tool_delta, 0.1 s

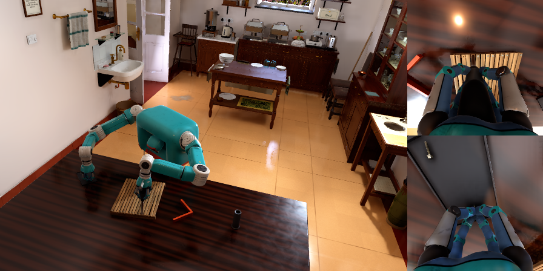R -641 1293 1607, 1 100 0, 86 -1 -50, 0, tips 0 -6 120, 6 0 121, 0 6 120, -5 0 120. L -242 1151 1319, -10 99 -10, -76 -14 -64, 22, tips 0 18 122, 19 0 122, 0 -17 122, -15 0 122. Base. Camera 2069, 4 49 87, 100 -8 0

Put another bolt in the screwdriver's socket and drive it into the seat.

R500501501500500500500t500500499i497500498m500497498r502500499 L502500503500502500485t500478486i469498480m502533475r529498480 B500500500
